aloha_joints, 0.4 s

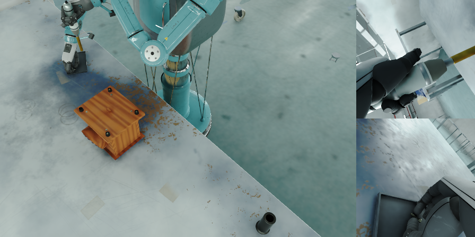R joints 20 46 -44 95 38 -38 10, 452 -243 -2, 3 2 -100, 88 48 4, 2, tips 18 34 106, 18 59 107, 6 43 74. L joints 55 -2 -63 116 -18 -97 -22, 498 -30 379, 81 46 -37, -50 86 -3, 0, tips 66 -95 79, 21 -30 74, 5 -30 60. Torso joints 348. Base. Camera 798 879 1042, -40 -43 -80, -74 67 1
[0.963, -0.031, -1.096, 2.019, -0.313, -1.694, -0.389, 0.00, 0.066, -0.095, 0.079, 0.021, -0.030, 0.074, 0.005, -0.030, 0.060, 0.354, 0.800, -0.771, 1.662, 0.664, -0.660, 0.166, 0.02, 0.018, 0.034, 0.106, 0.018, 0.059, 0.107, 0.006, 0.043, 0.074, 0.348, 0.000, 0.000, 0.000]

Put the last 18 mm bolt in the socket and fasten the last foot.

[0.963, -0.033, -1.093, 2.020, -0.310, -1.697, -0.390, 0.00, 0.065, -0.096, 0.079, 0.021, -0.030, 0.066, 0.005, -0.035, 0.057, 0.352, 0.797, -0.772, 1.657, 0.661, -0.656, 0.165, 0.00, 0.019, 0.040, 0.103, 0.019, 0.053, 0.104, 0.007, 0.043, 0.069, 0.348, 0.000, 0.000, 0.000]
